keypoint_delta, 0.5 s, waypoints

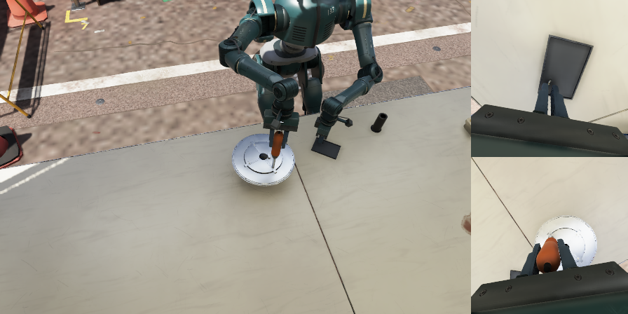R 146 884 660, -3 96 -26, -99 0 13, 32. L 382 1125 865, 0 100 0, -45 0 -89, 7. Base. Camera 1914, 0 83 56, 100 0 0

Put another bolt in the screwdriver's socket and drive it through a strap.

R500508499469501506532501498 L500500500498501496502501504
